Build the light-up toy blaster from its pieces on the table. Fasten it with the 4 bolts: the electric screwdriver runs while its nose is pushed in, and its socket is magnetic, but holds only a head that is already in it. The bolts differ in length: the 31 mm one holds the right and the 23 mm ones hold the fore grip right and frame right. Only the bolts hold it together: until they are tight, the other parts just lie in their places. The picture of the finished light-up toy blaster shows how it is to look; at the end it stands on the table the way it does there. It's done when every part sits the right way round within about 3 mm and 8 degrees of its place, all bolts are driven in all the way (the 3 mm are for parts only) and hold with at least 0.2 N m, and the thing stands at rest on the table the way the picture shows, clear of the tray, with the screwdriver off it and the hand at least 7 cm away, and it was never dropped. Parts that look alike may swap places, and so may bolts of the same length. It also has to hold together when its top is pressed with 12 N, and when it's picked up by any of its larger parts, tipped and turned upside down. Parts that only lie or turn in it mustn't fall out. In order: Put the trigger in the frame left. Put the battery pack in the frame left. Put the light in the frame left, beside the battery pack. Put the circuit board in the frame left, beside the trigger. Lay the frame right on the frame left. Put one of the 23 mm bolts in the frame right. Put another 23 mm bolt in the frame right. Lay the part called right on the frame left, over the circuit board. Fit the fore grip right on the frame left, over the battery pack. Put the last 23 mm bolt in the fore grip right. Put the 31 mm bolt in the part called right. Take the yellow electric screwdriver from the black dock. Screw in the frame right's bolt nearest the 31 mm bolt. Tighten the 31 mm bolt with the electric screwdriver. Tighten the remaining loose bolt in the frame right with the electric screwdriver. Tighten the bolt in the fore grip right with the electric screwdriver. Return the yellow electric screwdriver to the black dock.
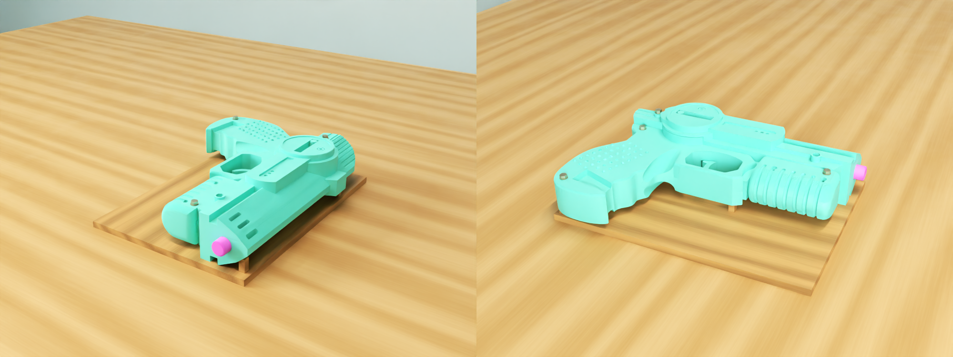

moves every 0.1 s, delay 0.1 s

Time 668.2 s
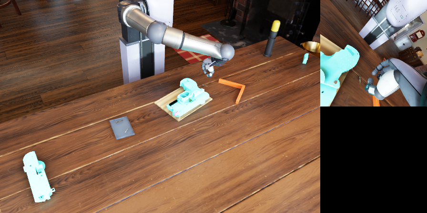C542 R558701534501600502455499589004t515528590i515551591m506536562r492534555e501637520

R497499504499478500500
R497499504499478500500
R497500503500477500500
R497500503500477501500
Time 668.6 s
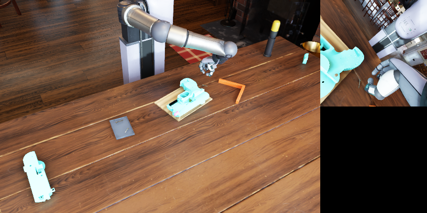C542 R557701535501600501432500574004t515528590i515551591m506536562r492534555e505637522

R497499503500478501500
R497499503500478500500
R497499503500478500500
R496499504500478500500
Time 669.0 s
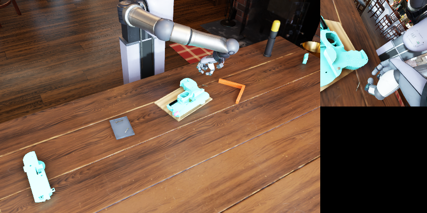C542 R556701536500600502415499552004t515528590i515551591m506536562r492534555e508636525

R497500504500478500500e506490506
R497500503500478500500
R497499503499478500500
R496499504500478500500e503490505
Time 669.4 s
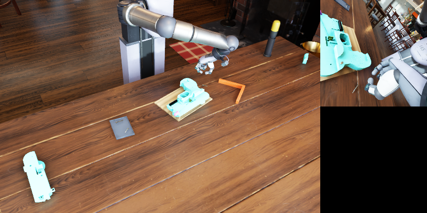C542 R555701536499600502404499527004t515528590i515551591m506536562r492534555e510633527

R496499504500478500500
R496499504500478500500
R497499504500478500500
R497500504500478500500e502487505
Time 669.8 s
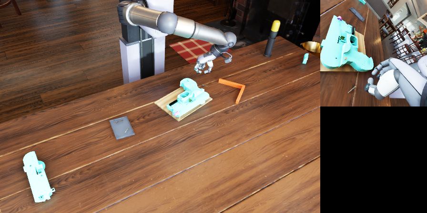C542 R554701537499600501400499499004t515528590i515551591m506536562r492534555e511630528

R497500504500478500500
R497500503499478500500e502484506
R497500503500478500500
R496500503500478500500
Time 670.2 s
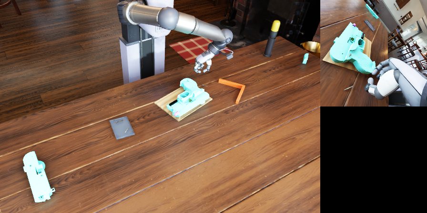C542 R553701538499600501404499472004t515528590i515551591m506536562r492534555e511626530

R496500503500478500500
R496499503500478500500
R497499503500478500500
R497499503500478500500
